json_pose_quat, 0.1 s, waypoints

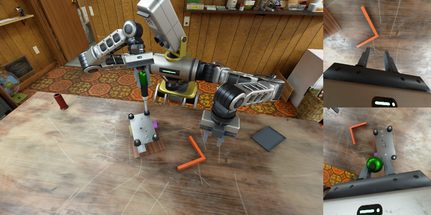R 350 -37 278, 34 29 -89, 64 -77 0, 31. L 460 280 171, 0 0 -100, 0 100 0, 39. Base. Camera 822 219 635, -69 -26 -68, -34 94 -1
{"right": {"position": [0.350, -0.037, 0.278], "rotation": [0.081, -0.914, -0.333, -0.218], "gripper": 0.031}, "left": {"position": [0.460, 0.280, 0.171], "rotation": [0.002, -0.001, 1.000, -0.001], "gripper": 0.039}, "base": [0.000, 0.000, 0.000]}

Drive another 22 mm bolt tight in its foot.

{"right": {"position": [0.350, -0.038, 0.276], "rotation": [0.076, -0.917, -0.332, -0.209], "gripper": 0.000}, "left": {"position": [0.460, 0.279, 0.171]}}
